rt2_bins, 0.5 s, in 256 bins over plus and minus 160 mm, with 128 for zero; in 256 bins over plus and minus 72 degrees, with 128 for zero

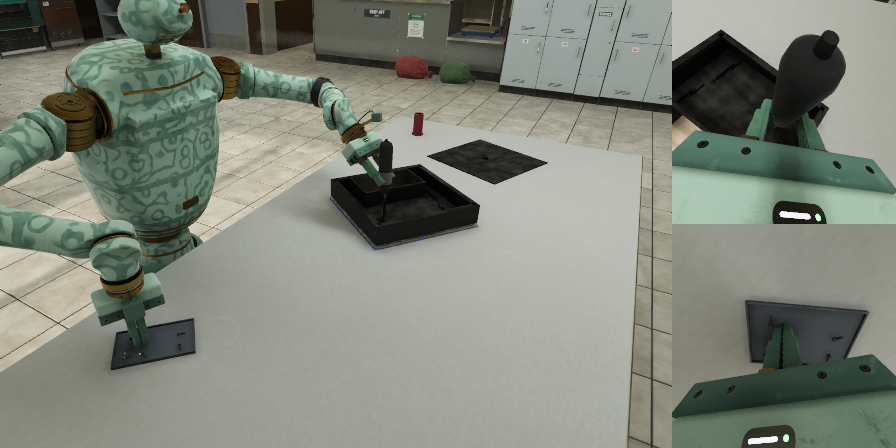R 434 -417 775, 0 0 -100, 43 90 0, 2. L 647 222 905, 74 -13 -66, -19 -98 -1, 35. Base. Camera 1088 -805 1407, -43 75 -50, 87 50 0

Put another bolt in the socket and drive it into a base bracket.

0 128 128 128 128 128 128 255 129 128 127 128 128 128 195 128 128 128
